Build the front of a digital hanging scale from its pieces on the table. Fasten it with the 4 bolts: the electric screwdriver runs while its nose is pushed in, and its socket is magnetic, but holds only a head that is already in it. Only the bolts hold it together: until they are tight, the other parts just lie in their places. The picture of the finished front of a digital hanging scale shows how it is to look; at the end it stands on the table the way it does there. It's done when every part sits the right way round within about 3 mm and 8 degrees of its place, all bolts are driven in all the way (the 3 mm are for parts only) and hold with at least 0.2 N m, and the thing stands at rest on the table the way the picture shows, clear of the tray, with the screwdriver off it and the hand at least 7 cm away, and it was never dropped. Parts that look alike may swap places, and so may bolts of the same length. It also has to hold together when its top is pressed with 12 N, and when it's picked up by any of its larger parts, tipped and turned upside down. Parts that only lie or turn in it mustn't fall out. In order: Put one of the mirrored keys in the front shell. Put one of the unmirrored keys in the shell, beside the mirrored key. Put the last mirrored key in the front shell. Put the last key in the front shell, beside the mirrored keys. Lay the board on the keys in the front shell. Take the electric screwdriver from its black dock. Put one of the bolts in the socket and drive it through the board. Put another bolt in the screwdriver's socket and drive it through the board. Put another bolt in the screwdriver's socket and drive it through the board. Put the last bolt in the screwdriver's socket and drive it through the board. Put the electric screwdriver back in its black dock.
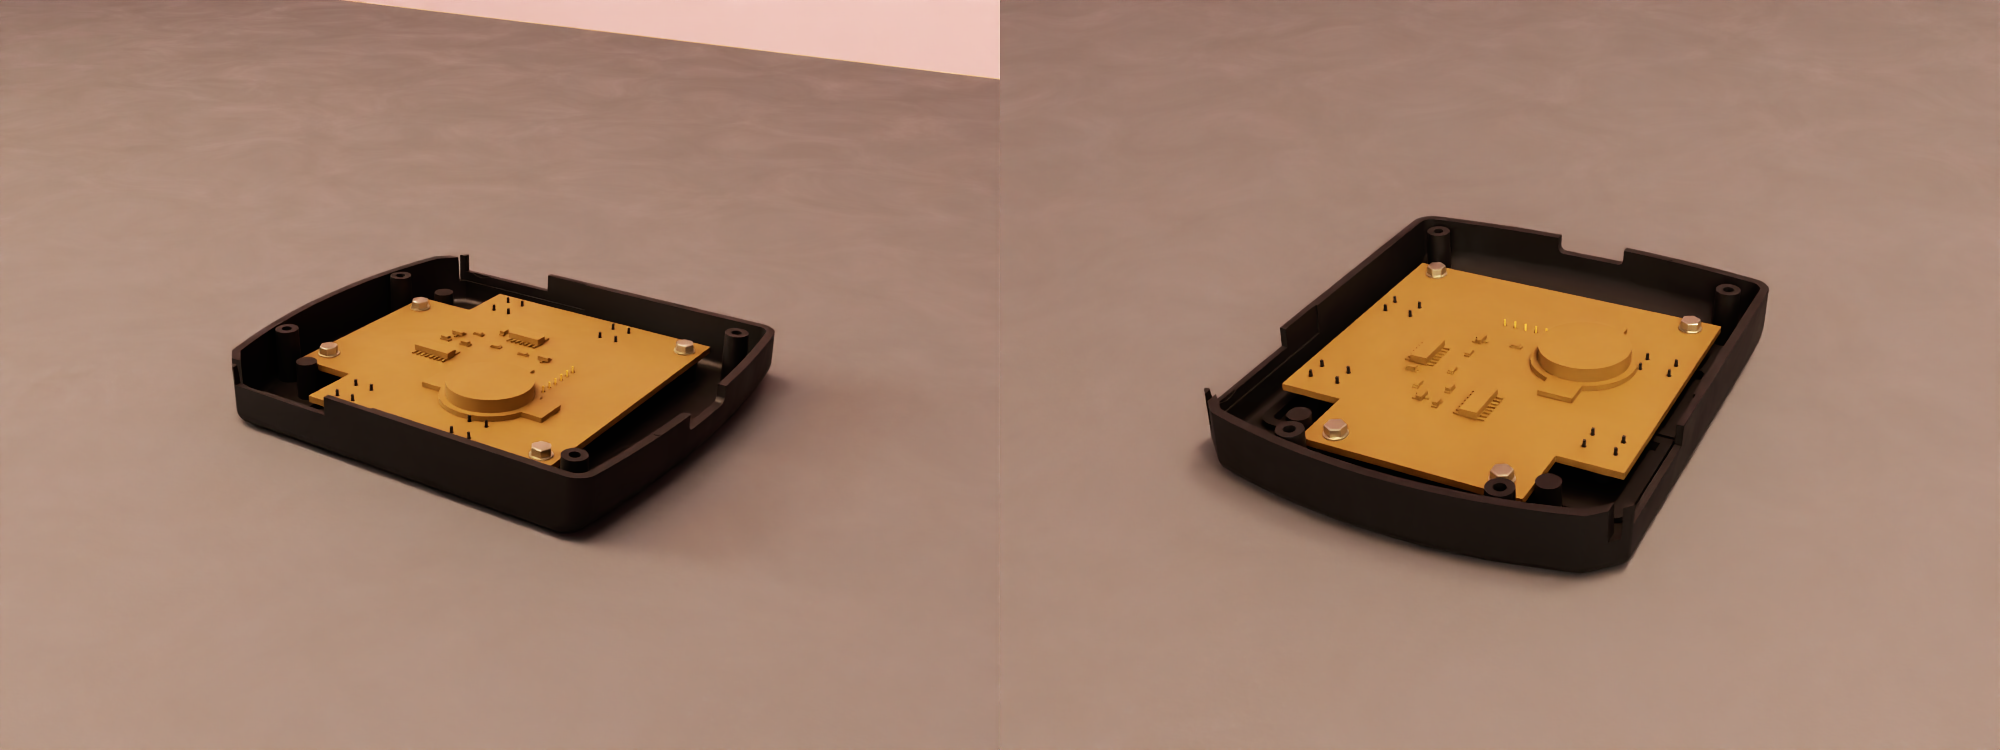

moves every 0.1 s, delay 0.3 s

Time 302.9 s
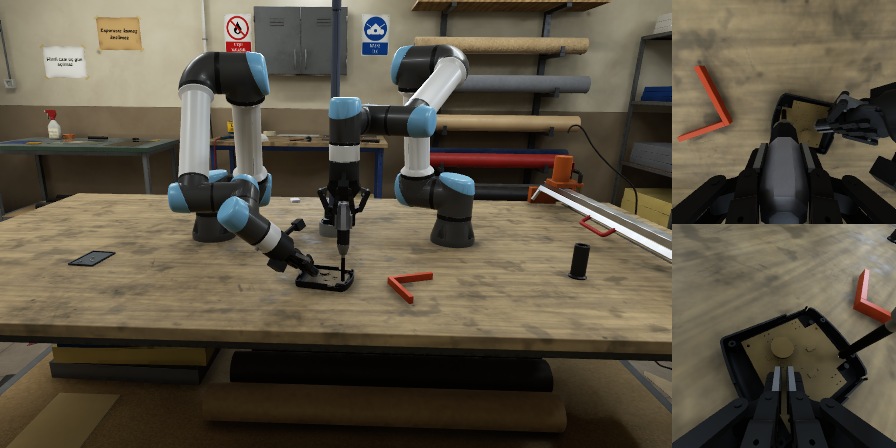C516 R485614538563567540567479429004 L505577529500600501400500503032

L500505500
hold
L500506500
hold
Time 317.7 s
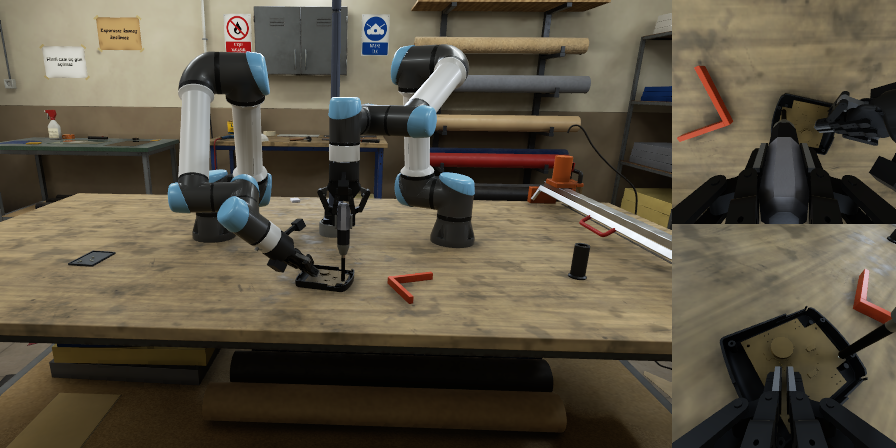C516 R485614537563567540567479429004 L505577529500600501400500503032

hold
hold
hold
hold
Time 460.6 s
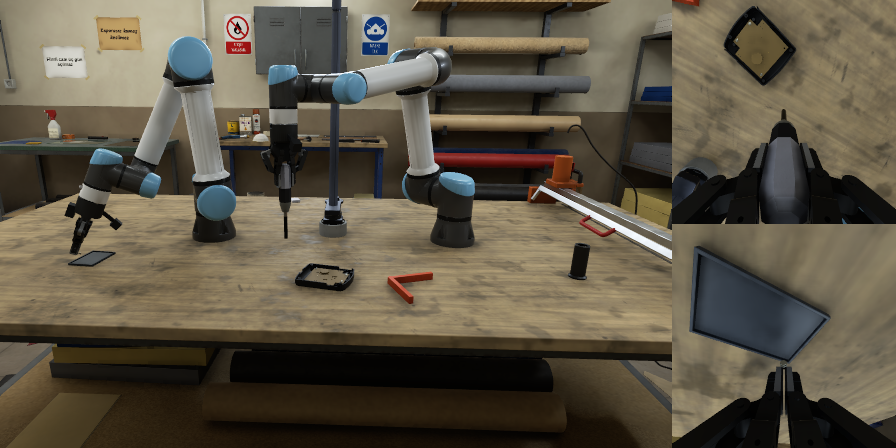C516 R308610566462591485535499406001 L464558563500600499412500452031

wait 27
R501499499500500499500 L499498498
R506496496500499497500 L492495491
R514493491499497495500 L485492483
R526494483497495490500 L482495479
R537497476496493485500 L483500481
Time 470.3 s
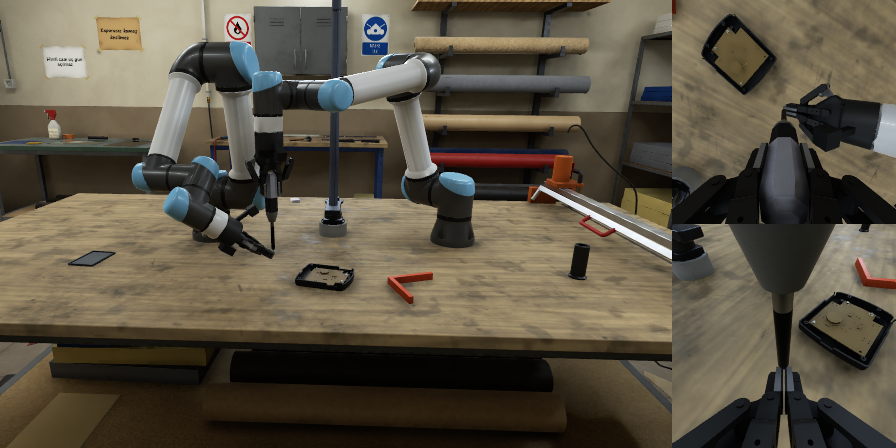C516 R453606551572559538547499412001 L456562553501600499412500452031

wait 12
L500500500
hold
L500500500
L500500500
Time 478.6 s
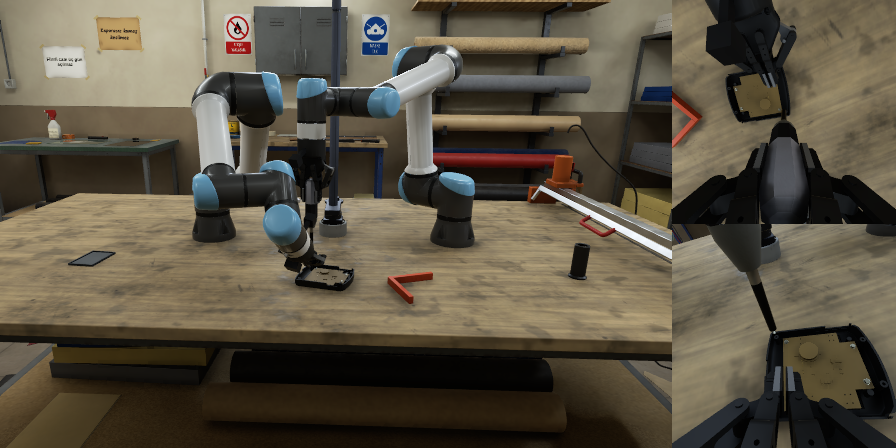C516 R484606534508559580596517477003 L484566550499600500408499540031

R502510497 L493506478499496500500
R500504499500500500500 L497510489
L498508497
R500500500
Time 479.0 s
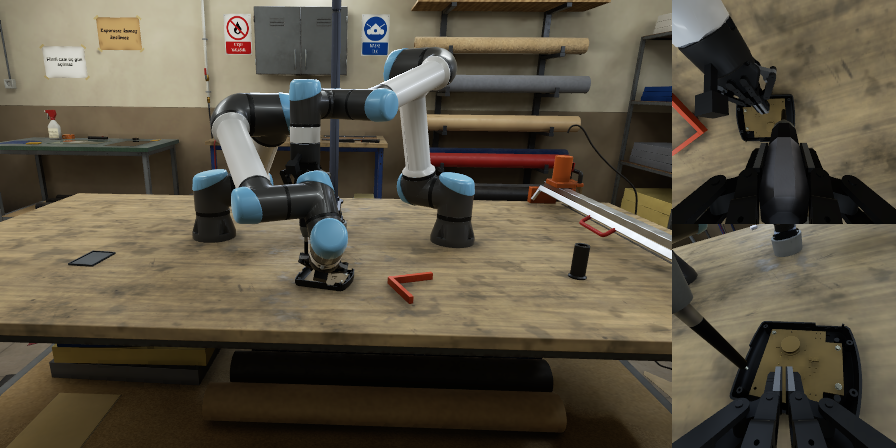C516 R491610530491557582598520496003 L480568534500600499404500529031

L500499500
hold
hold
hold
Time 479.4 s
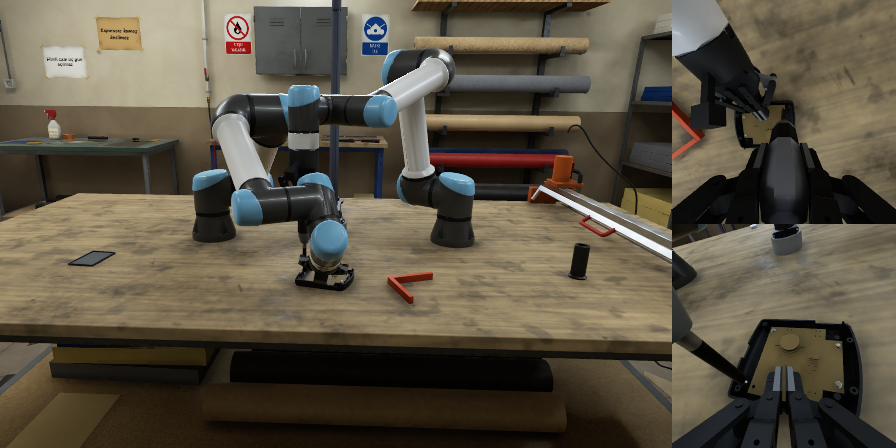C516 R491611530491557582598520496003 L480571533499600499404500529031

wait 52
L500500500
L501502500
L501503500
L501503500
L500503500
L500503500
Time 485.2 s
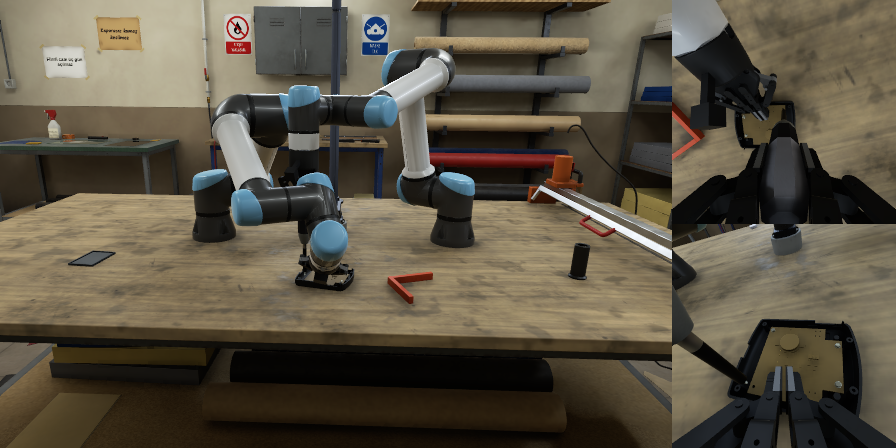C516 R491610530491557582598520496003 L480571533499600499404500529031

L500503501
L500502501
L500501500
hold
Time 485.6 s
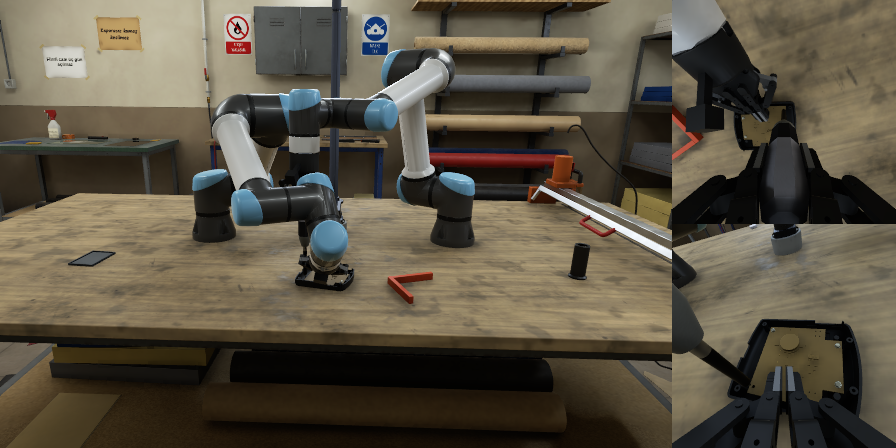C516 R491611530491557582598520496003 L480573532499600499404500529031

L500500500
hold
hold
hold
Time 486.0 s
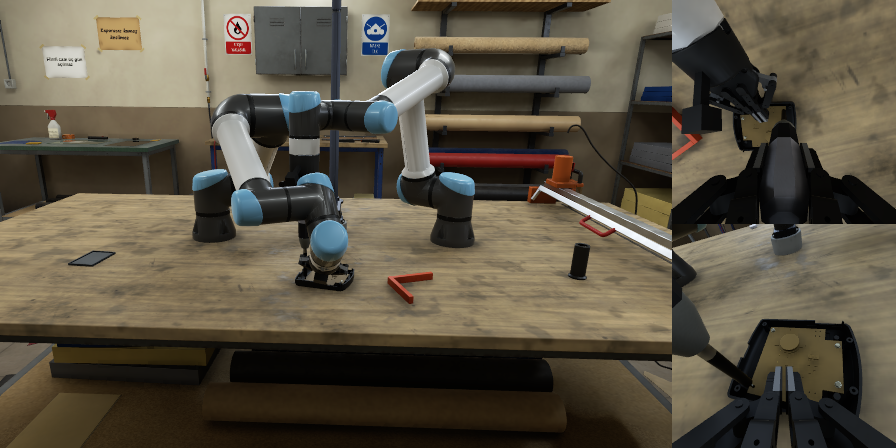C516 R491611530491557582598520496003 L480574533499600499404500529031

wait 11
L500499499
L500499499501500500500
L500499499
hold
hold
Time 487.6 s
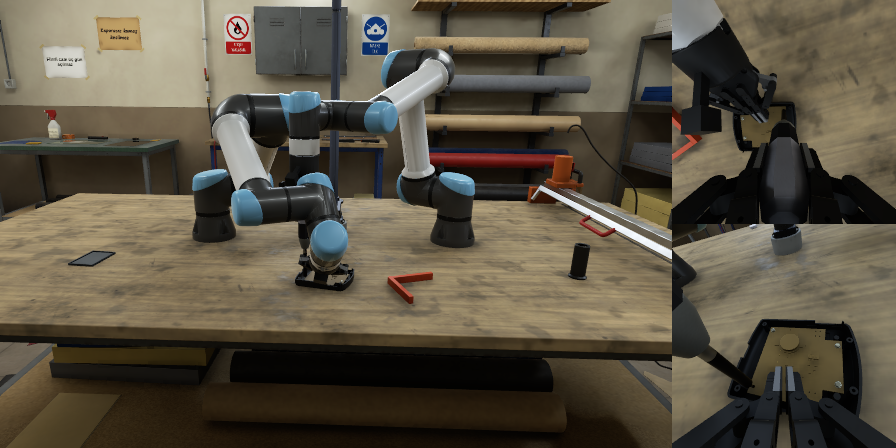C516 R491611530491557582598520496003 L480574532499600499404500529031

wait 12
L501498500
L501499500499500500500
L501499500
hold
hold
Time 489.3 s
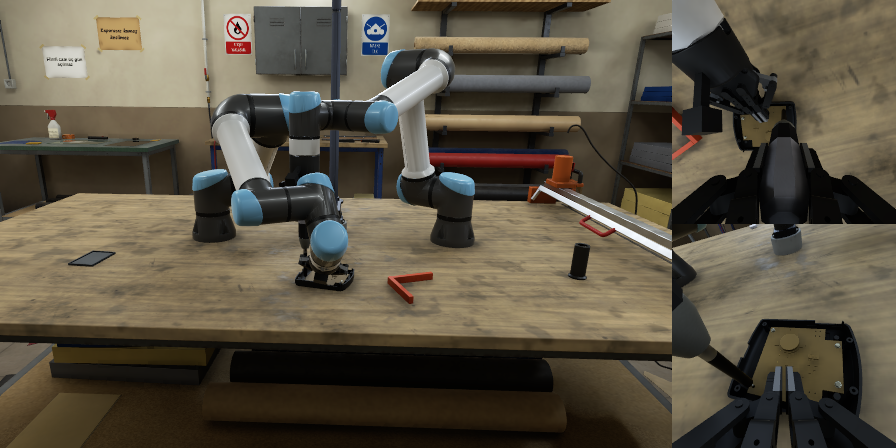C516 R491611530491557582598520496003 L480574532499600499404500529031

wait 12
L500499501
L499499501
L498499501500500499500
hold
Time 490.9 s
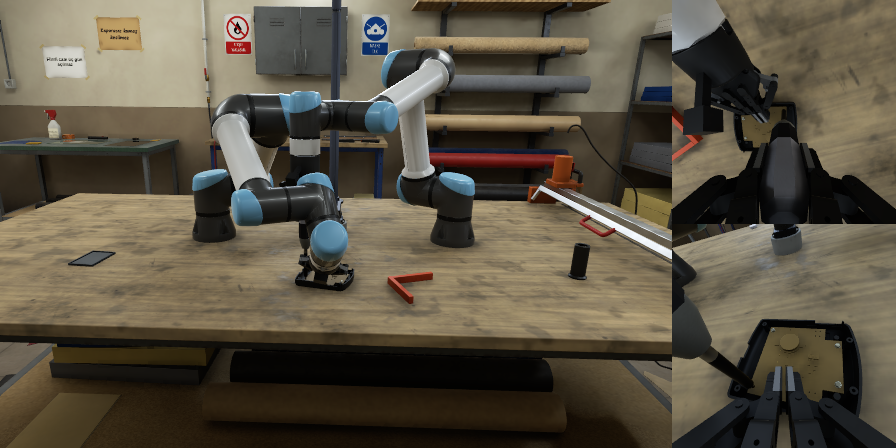C516 R491611530491557582598520496003 L481574532499600499404500529031

hold
hold
hold
hold
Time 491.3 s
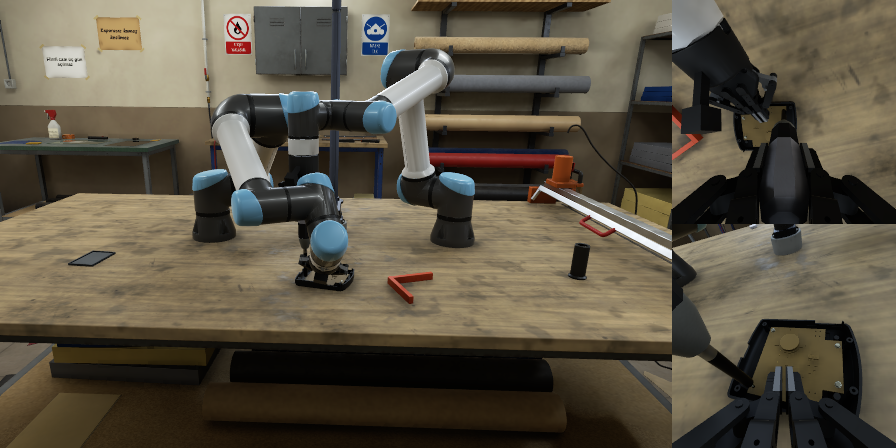C516 R491611530491557582598520496003 L480574533500600499404501529031

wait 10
L500500500
L500501500
L500502500
L500502500
L500502500
L500502500
L500501500
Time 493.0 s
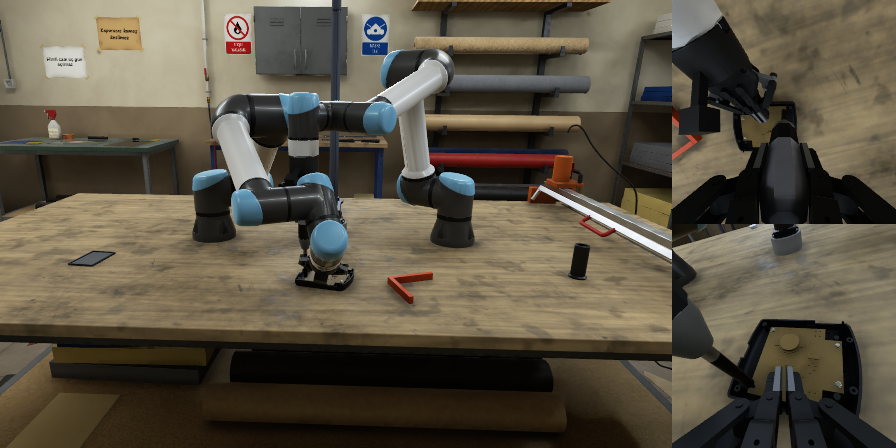C516 R491611530491557582598520496003 L480575533500600499404501529031

L500501500
L500502500
L500503500
hold
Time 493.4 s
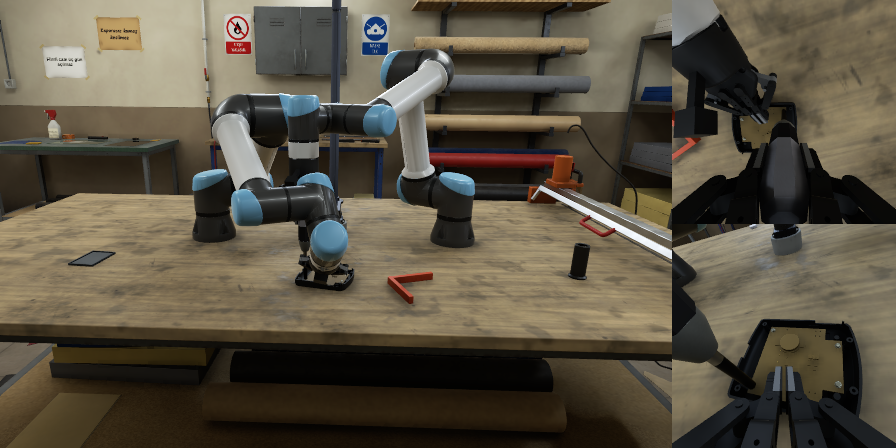C516 R491610530491557582598520496003 L480576533500600498404501529031

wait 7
R499504500
R499510500
R499511500
R500509501
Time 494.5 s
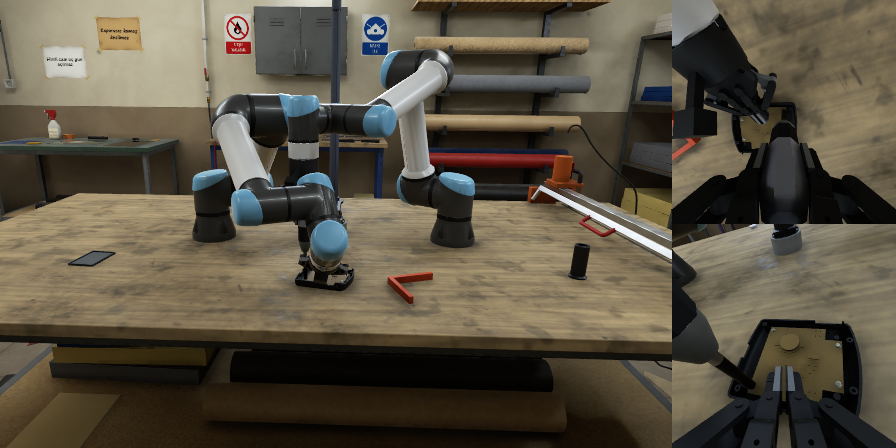C516 R491611530491557582598520496003 L480576533500600499404501529031

R500505501
R500504501
hold
hold
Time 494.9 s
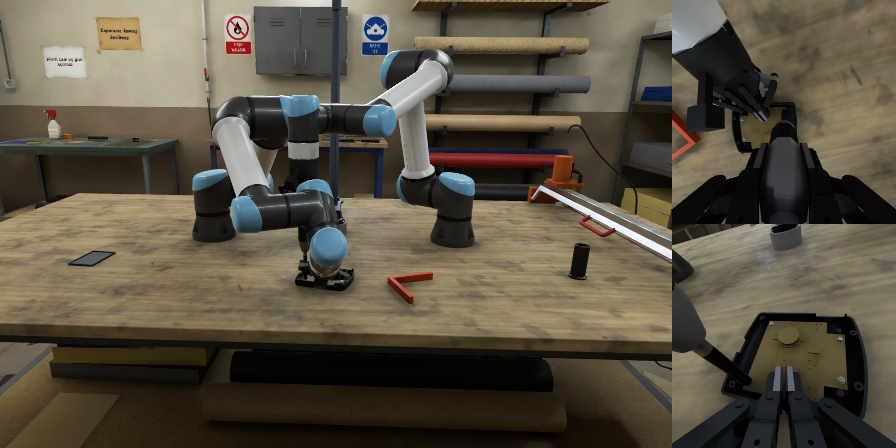C516 R491614530491557582598520496003 L480576533500600499404501529031

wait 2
L500504500
L500505500
L500505500
L500505500
L500506500
hold
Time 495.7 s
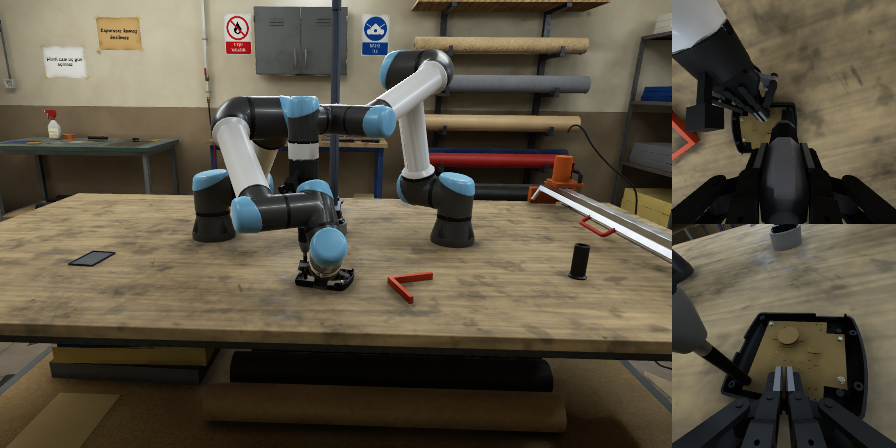C516 R491614530491557582598520496003 L480577532500600499404501529031

hold
L500506500
hold
hold
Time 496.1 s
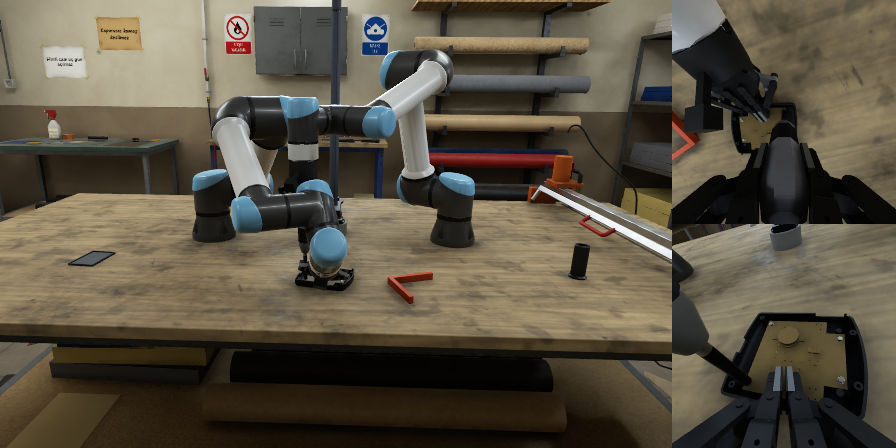C516 R491614530491557582598520496003 L480577532501600499404501529031

L501506501
hold
L500507500
hold
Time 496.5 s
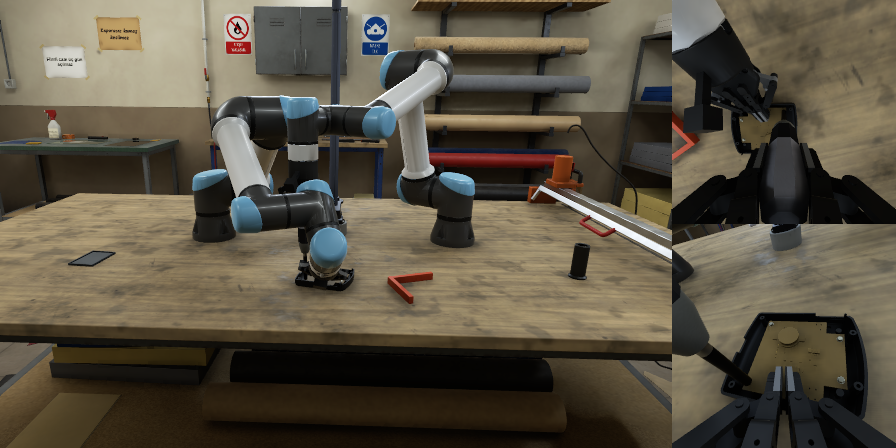C516 R491614530491557582598520496003 L480577532501600499404501529031

hold
hold
hold
hold
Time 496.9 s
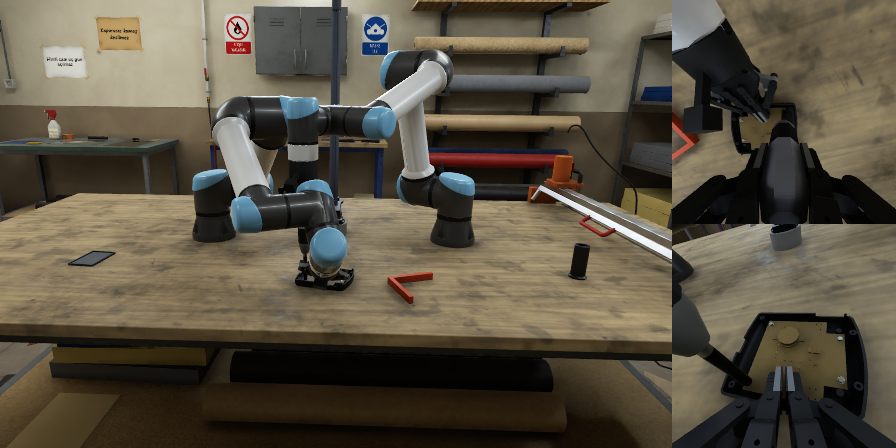C516 R491614530491557582598520496003 L480578532501600499404501529031

hold
hold
hold
hold
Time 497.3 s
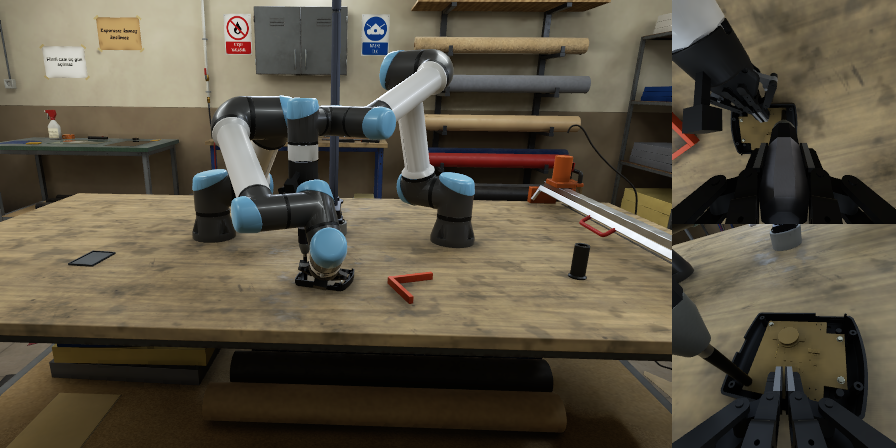C516 R491614530491557582598520496003 L480578532501600499404501529031

L501506500
hold
L500507501
hold
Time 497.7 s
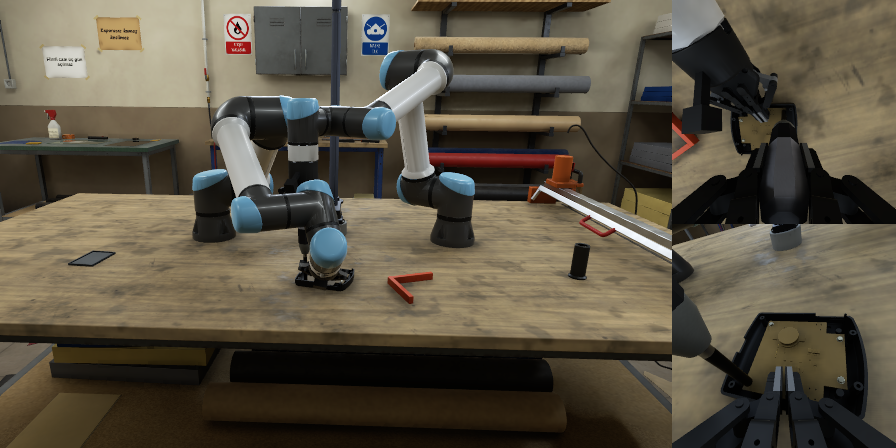C516 R491614530491557582598520496003 L480578532501600499404501529031

L500506500
hold
hold
L500507501
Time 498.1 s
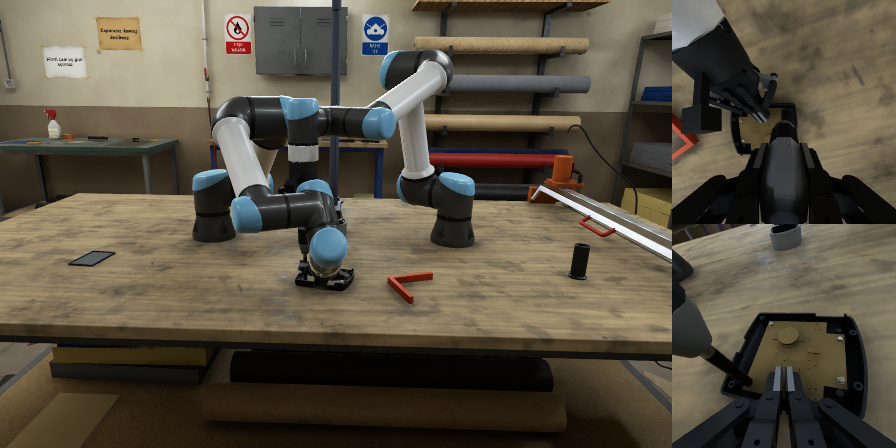C516 R491614530491557582598520496003 L480578533501600498404501529031

hold
hold
hold
L501506500
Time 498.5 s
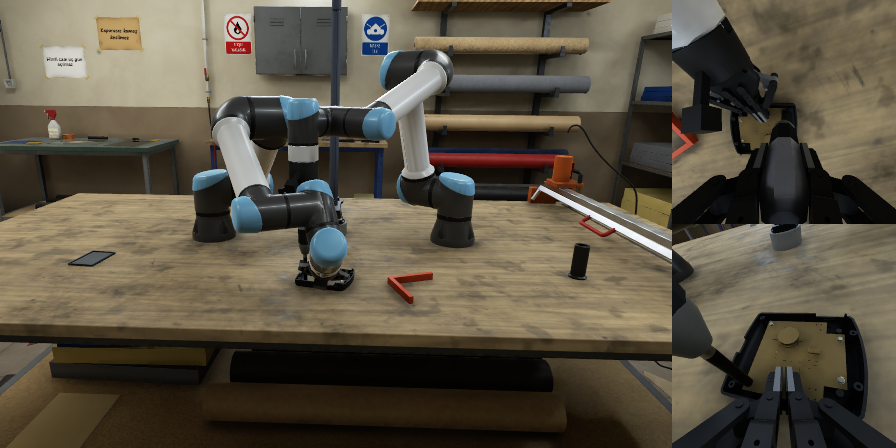C516 R491614530491557582598520496003 L480578532500600499404501528031

hold
hold
hold
hold
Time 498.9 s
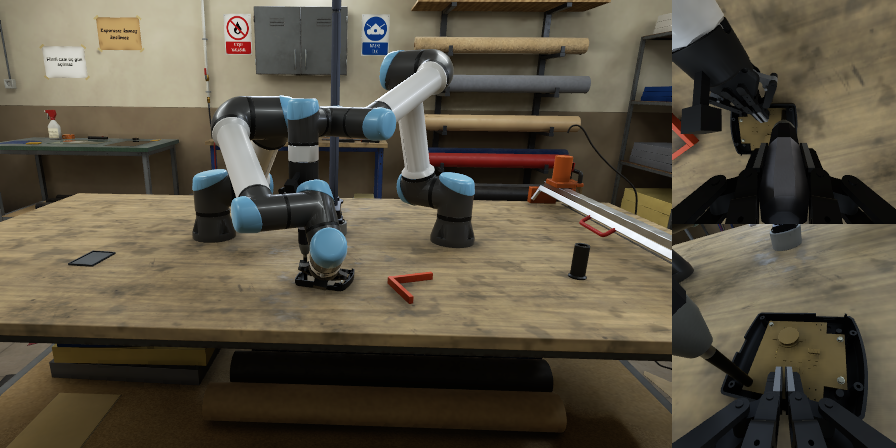C516 R491614530491557582598520496003 L480578532500600499404501529031

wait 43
L500505501
L500501501
L500497500
L501493500
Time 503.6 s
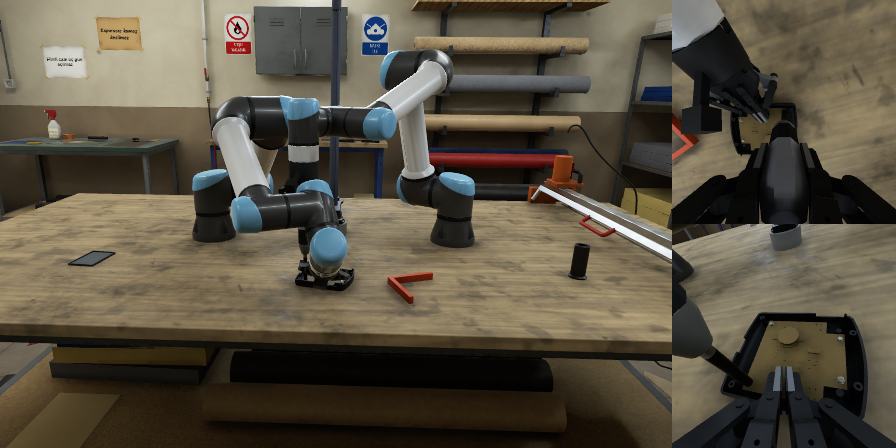C516 R491614530491557582598520496003 L480578532500600499404501529031

L501490500
L500485500
R500503500 L501482501
R499502500 L503478503
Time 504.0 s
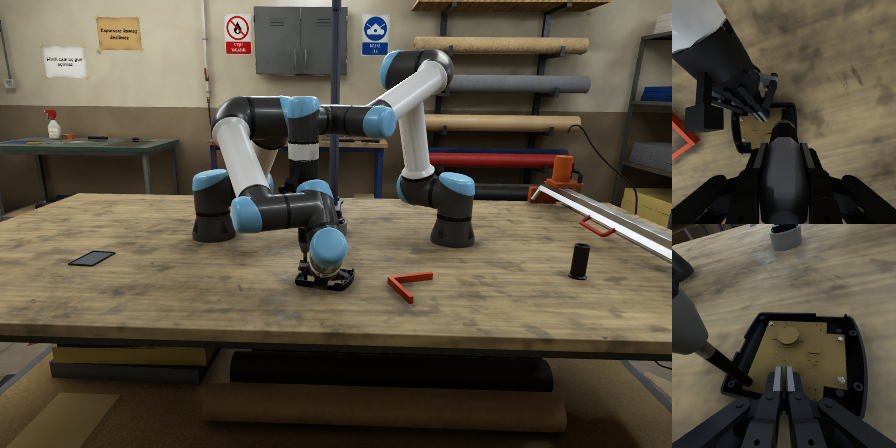C516 R491614530491557582598520496003 L480577532500600499404500529031

R499500500 L510479508500498500500
R500499499 L521486517500494500500
R500496499 L530491524500490500500
R500493500 L535493528500489500500
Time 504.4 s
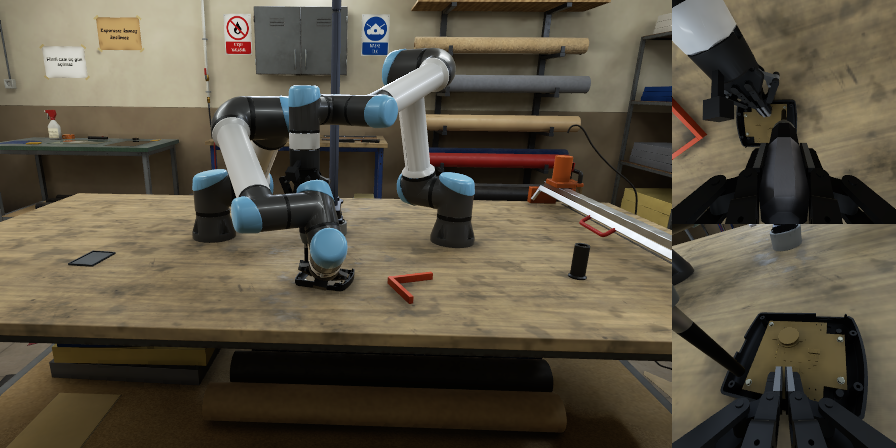C516 R491614530491557582598520496003 L481569533500600498404501529031

R499486499499499500505 L539494529500489500500
R497479497498498499500 L541495530501488499500
R494477494492495495524 L543496531501487499500
R489480489483490489500 L545495530500487499500
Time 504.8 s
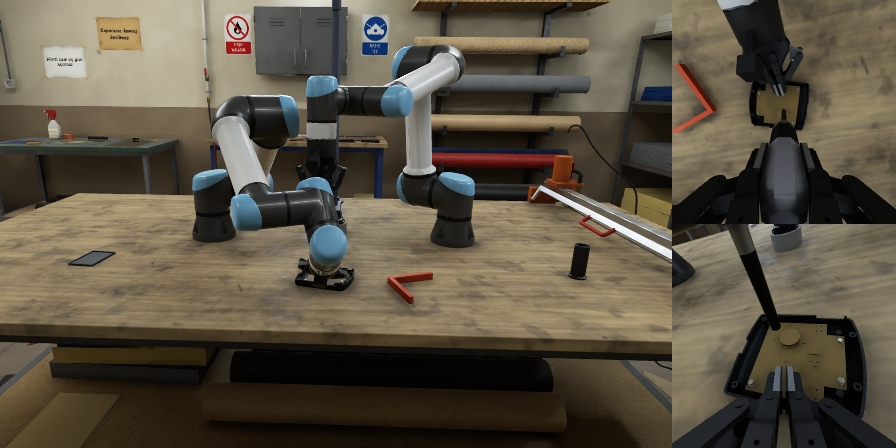C516 R491612530491557582598520496003 L493565543500600498401500516031

R487481486476486485529 L545494529500488499500
R486480483473484484500 L545495526501488499500
R485479482471483485505 L546496524501486499500
R483478481469482488500 L547496520500485499500
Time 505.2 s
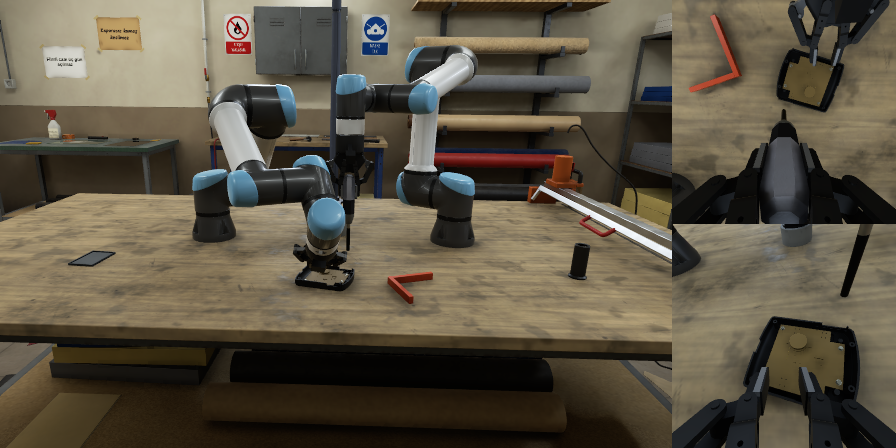C516 R488604527490568573599511503032 L511563557500600498400500497031

R484479482470483491500 L547495513500484499500
R487480483473485493500 L546493505500483499500
R489484486478488495500 L545492492500482499500
R492488490484491497500 L543492477500481499500
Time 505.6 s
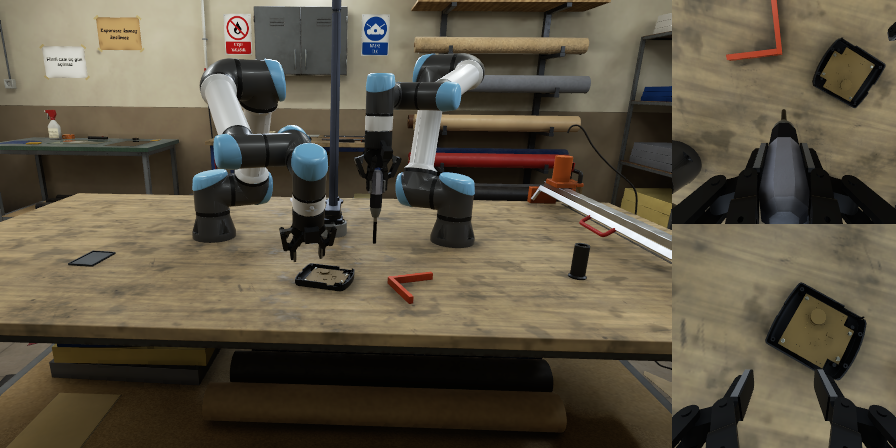C516 R482595519495593537596495527060 L531562568500600499403499477031

R496493494490495498500 L543493470501482499500
L544494470501485498500
L545495474500488498500
L547495477499489499500
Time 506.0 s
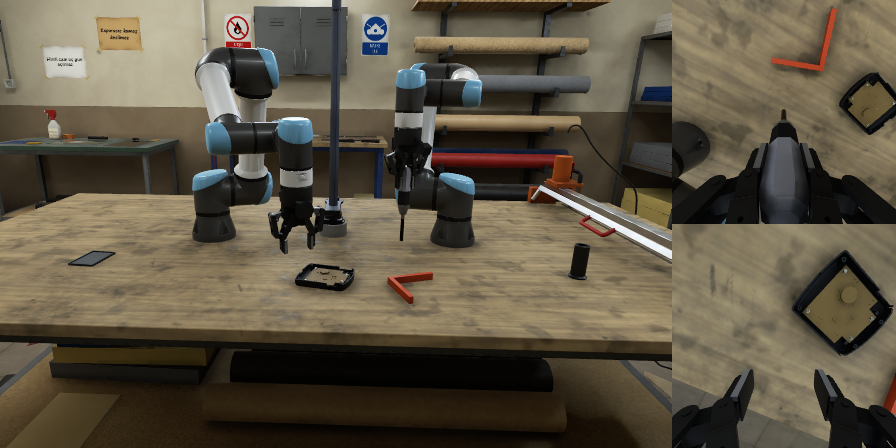C516 R477588513500600505589498546060 L551559565499600498412499452031

L548495480499490499500
L548495483500490499500
L550495485500491499500
L550496489500491499500
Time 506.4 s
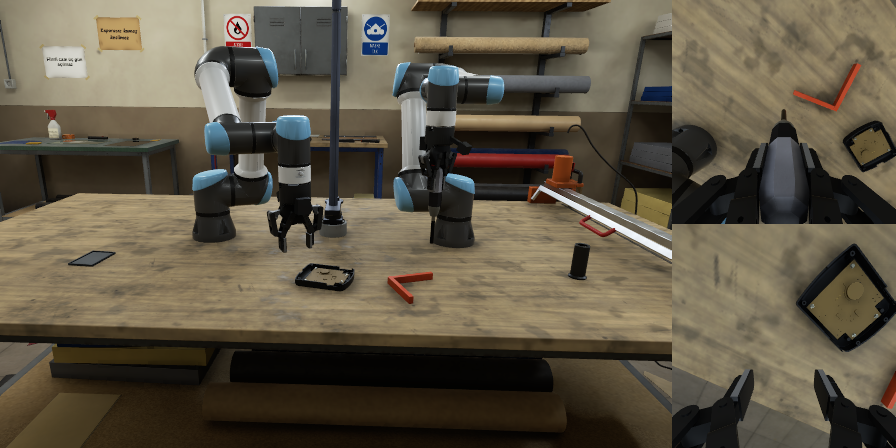C516 R477587513501600501588499547060 L571557554500600499424499435031

L552496493500491499500
L553495496500491499500
L552495500500491499500
L551495504500491499500
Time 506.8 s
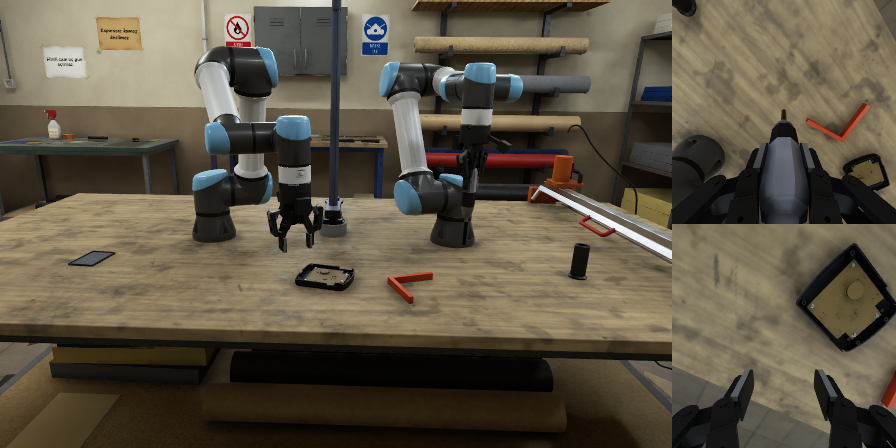C516 R477587513501600501588499547060 L592556549500600499434499425031

L551496508501491499500
L552496511501490499500
L550497513500489499500
L549496516500487499500
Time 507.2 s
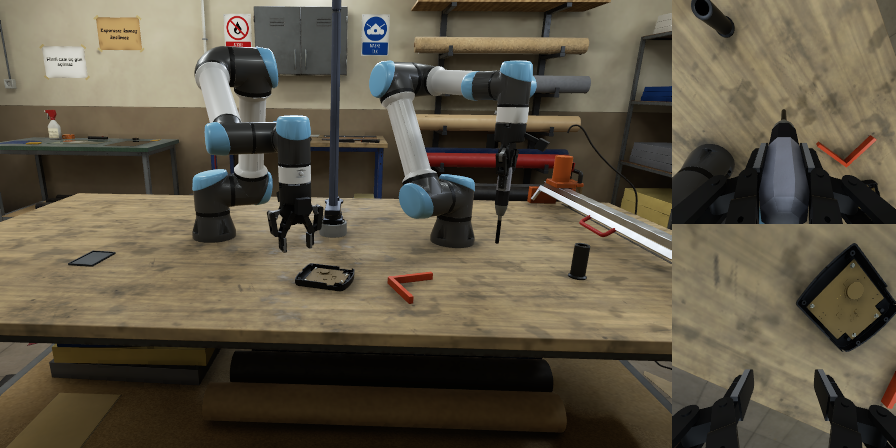C516 R477587513501600501588499547060 L615555549500600499445499417031

L549495517501485499500
L551494516501483499500
L552494509500483499500
L548494497500485499500
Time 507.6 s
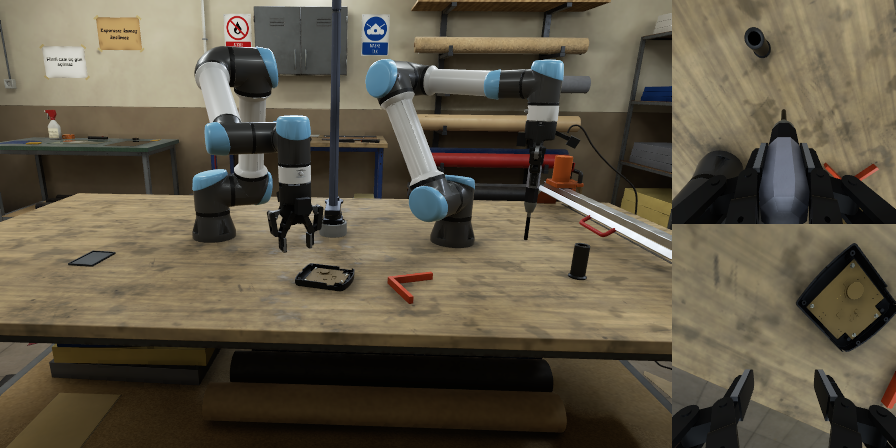C516 R477587513501600501588499547060 L636554556500600499460499408031

L543495487501487500500
L537496482501490500500
L530496482500492499500
L521496486499495499500
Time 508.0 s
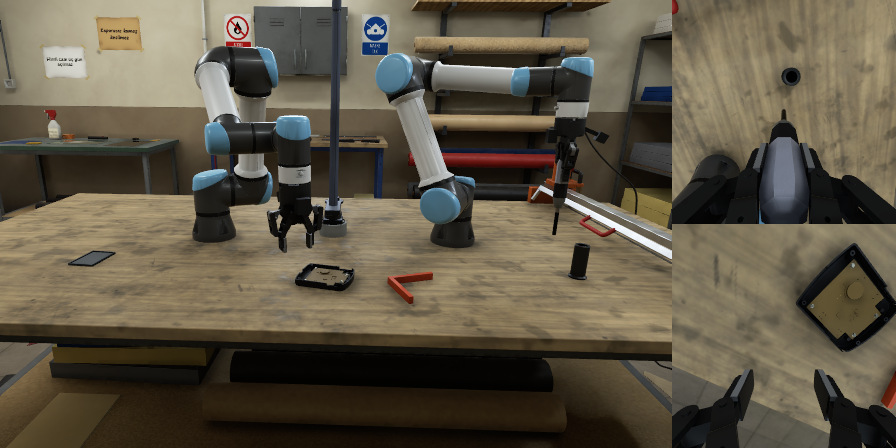C516 R477587513501600501588499547060 L658551559501600499484499401031

L513497491499497499500
hold
L501499499
hold
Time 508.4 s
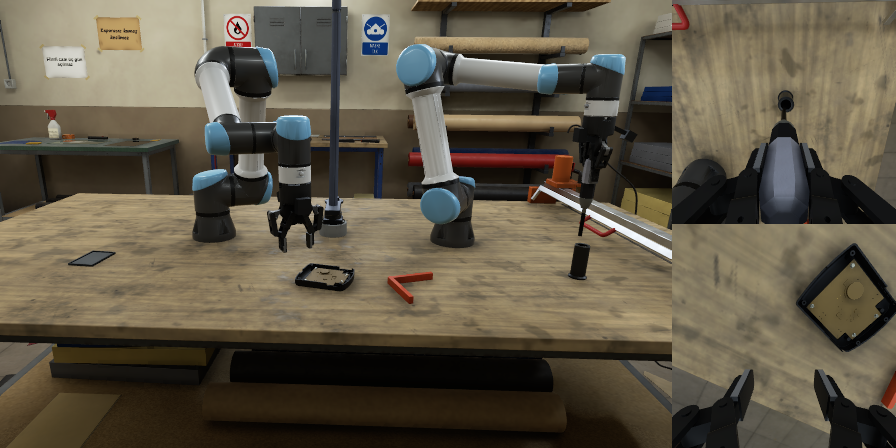C516 R477587513501600501588499547060 L671550553501600500496500400031

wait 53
L500500500
L499509501
L498519502
L498526501
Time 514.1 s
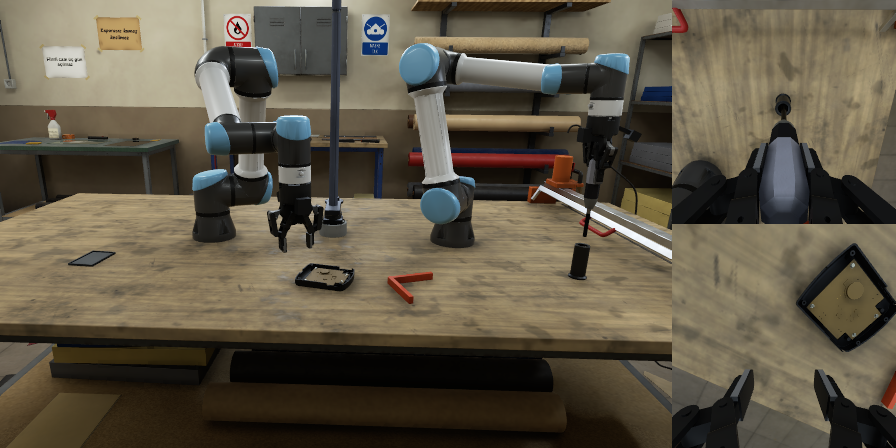C516 R477587513501600501588499547060 L673550552501600499497499400031

L499530500
L498531500
L498529501
L499522501
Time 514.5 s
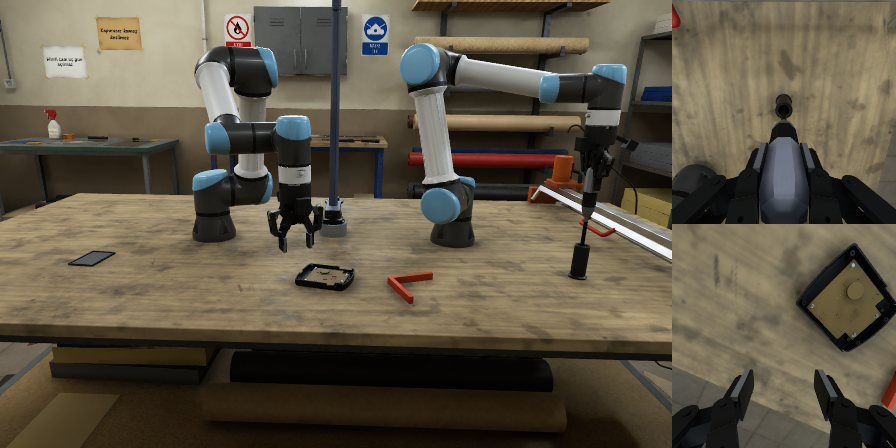C516 R477587513501600501588499547060 L672558552501600500497500400031

L500514500
L500509500
L501506500
L501504500
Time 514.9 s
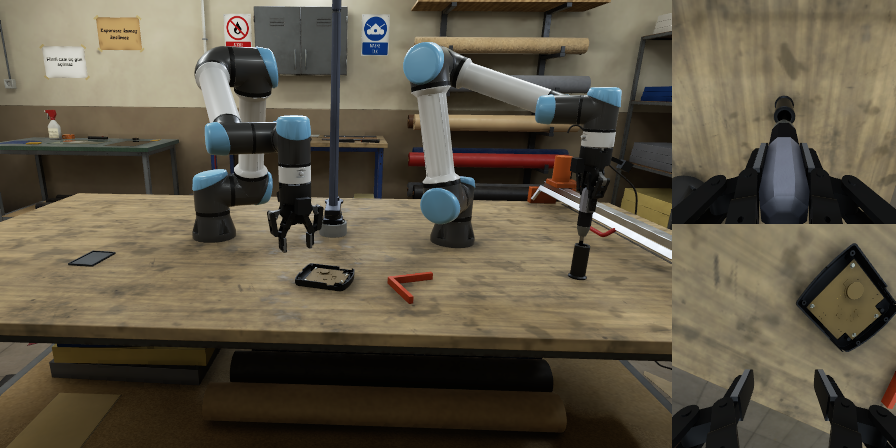C516 R477587513501600501588499547060 L671571552501600500497500400031

L500504500
L500504500
L500503500
L500503500
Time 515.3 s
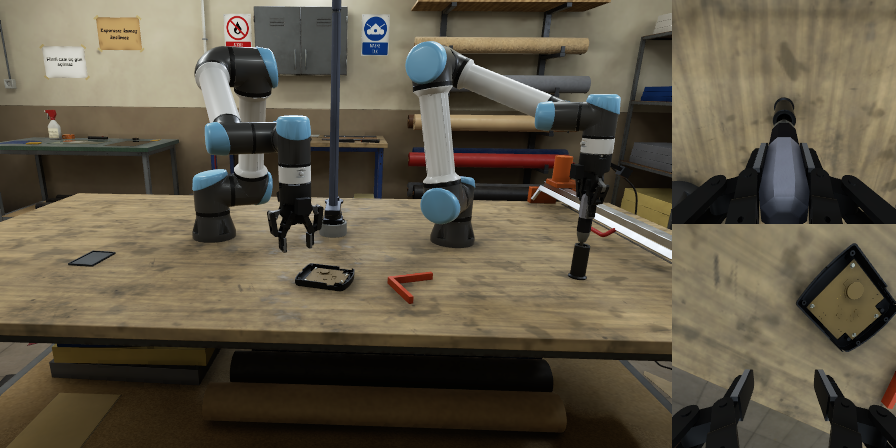C516 R477587513501600501588499547060 L672574552501600499497499400031

L500503500
L501503500
L501504500
L501506500
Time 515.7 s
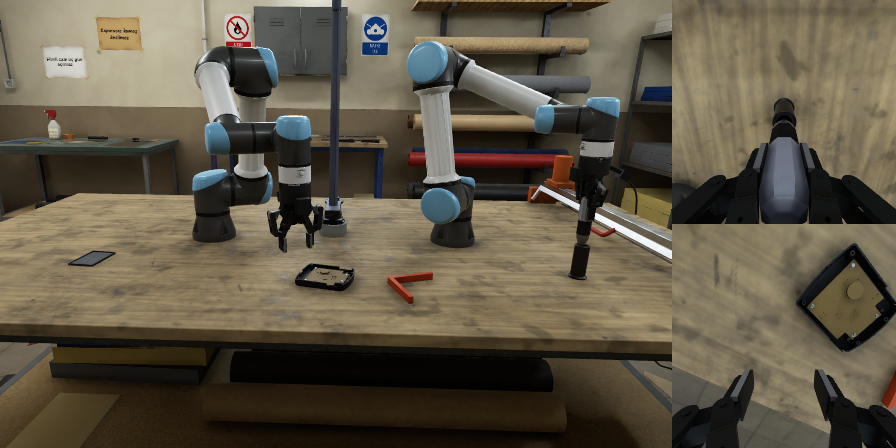C516 R477587513501600501588499547060 L672576552501600499497500400031

L500507500
hold
hold
hold
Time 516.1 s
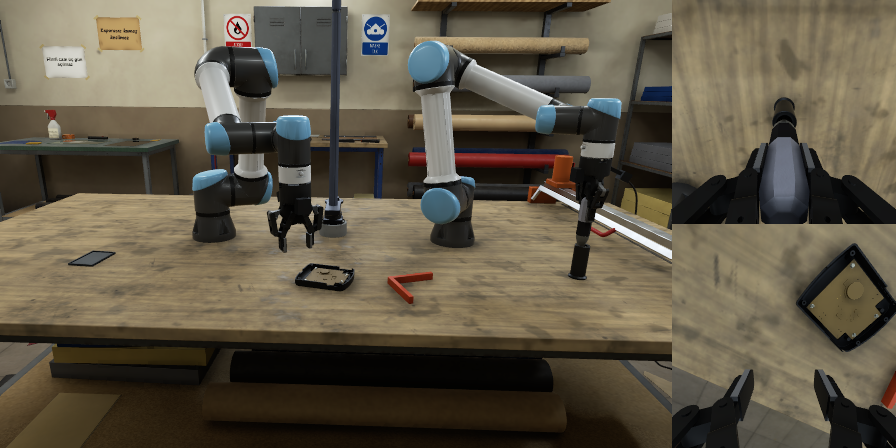C516 R477587513501600501588499547060 L672576552500600500497500400031

hold
hold
L500506500
L500502500
L500498500
L500494500
L500491500
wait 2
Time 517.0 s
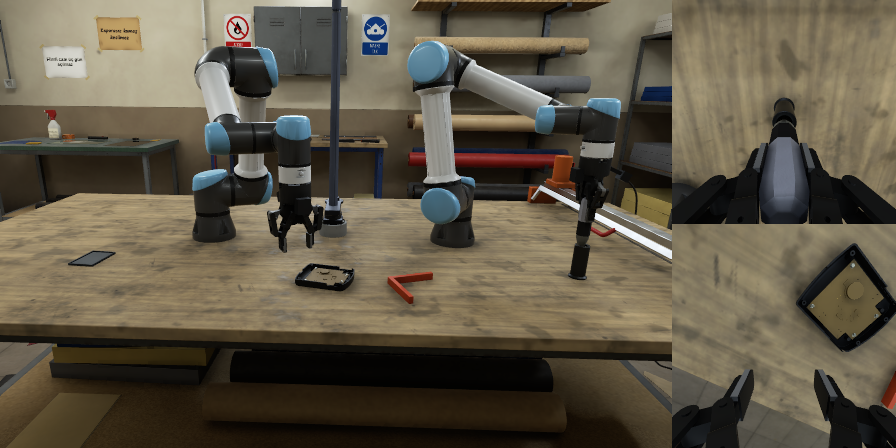C516 R477587513501600501588499547060 L672576552501600500497500400031

hold
L500498500
hold
hold
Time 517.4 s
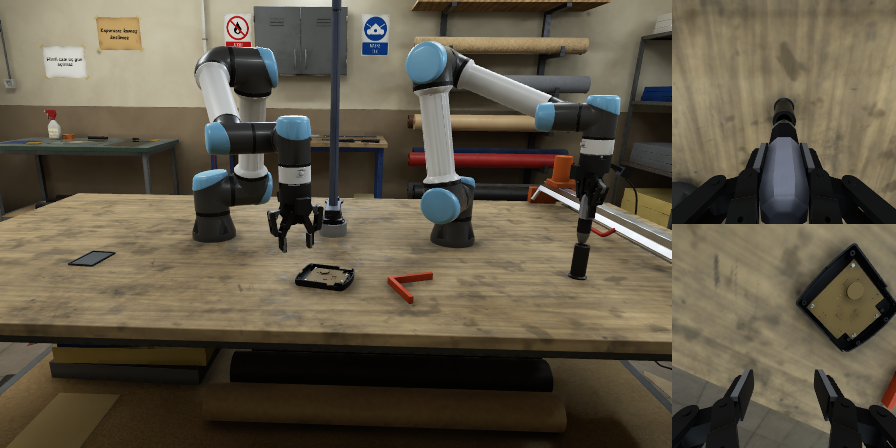C516 R477587513501600501588499547060 L672574552502600499497499400031

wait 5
L501499500
L501501500
L500503500
L499503500
L500502500
